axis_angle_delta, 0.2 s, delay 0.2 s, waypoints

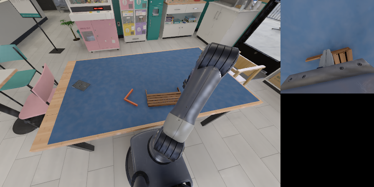R 410 -338 42, -1 0 -100, -99 11 1, 0. Base. Camera 13 137 687, 59 -12 -80, -20 -98 0

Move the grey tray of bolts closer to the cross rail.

position: -0.1 -0.1 -0.6; rotation: 0.42 -0.87 -0.25 0.1; gripper: 0.5
base: 0.0 0.0 0.0
